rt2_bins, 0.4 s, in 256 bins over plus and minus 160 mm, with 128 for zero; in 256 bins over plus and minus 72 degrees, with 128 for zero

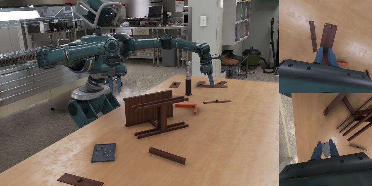R 399 -355 227, 0 0 -100, 91 41 0, 24. L 680 209 140, 25 8 -97, 28 -96 -1, 17. Base. Camera 1176 -1366 595, -51 81 -29, 85 52 -5

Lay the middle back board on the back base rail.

0 128 128 128 128 128 128 199 128 128 128 128 128 128 255 126 79 128
